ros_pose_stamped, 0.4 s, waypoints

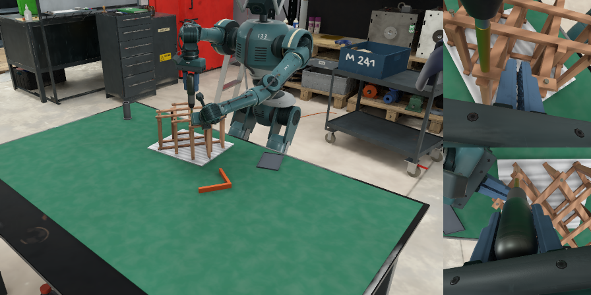R 563 30 338, 0 0 -100, 33 -94 0, 34. L 538 53 186, -47 -72 -52, -84 55 -1, 4. Base. Camera 1646 1099 821, -69 -58 -44, -64 76 1
right_pose: {position: {x: 0.5632, y: 0.0304, z: 0.3382}, orientation: {x: 0.986, y: 0.168, z: 0.001, w: 0.001}}
right_gripper: {position: 0.0342}
left_pose: {position: {x: 0.5376, y: 0.0527, z: 0.1862}, orientation: {x: 0.411, y: -0.768, z: 0.237, w: 0.430}}
left_gripper: {position: 0.0039}
base: {forward: 0.0000, left: 0.0000, turn_left: 0.000}

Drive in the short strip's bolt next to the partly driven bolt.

right_pose: {position: {x: 0.5640, y: 0.0311, z: 0.3331}, orientation: {x: 0.986, y: 0.167, z: -0.002, w: 0.000}}
right_gripper: {position: 0.0004}
left_pose: {position: {x: 0.5379, y: 0.0534, z: 0.1803}, orientation: {x: 0.414, y: -0.769, z: 0.232, w: 0.428}}
left_gripper: {position: 0.0070}
base: {forward: 0.0000, left: -0.0002, turn_left: 0.000}
